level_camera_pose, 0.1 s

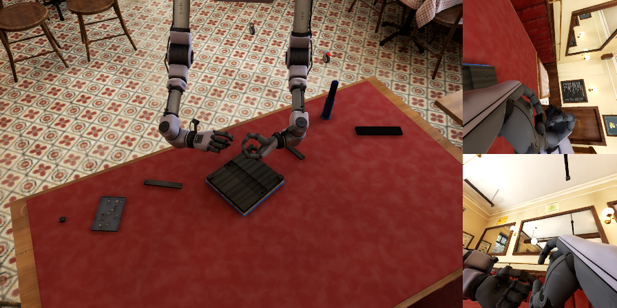R 4 989 867, 94 31 -14, 21 -86 -47, 16, tips 15 25 108, 23 68 109, 5 43 74, -11 40 66, -27 37 60. L 39 995 874, -93 -34 13, 27 -40 88, 5, tips 15 -31 108, 22 -58 110, 5 -45 63, -12 -43 56, -28 -40 51. Base. Camera 1205, 0 77 64, 100 0 0
R501747467594531486521414453016t500500500i500500500m500500500r500500500l500500500 L510749468407466513527460588005t500500500i500500500m500500500r500500500l500500500 B500500500

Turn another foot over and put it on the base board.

R501747467594531485521414453016t500499500i500501500 L510749469407466513526460588000t503488495i499512493m500500501
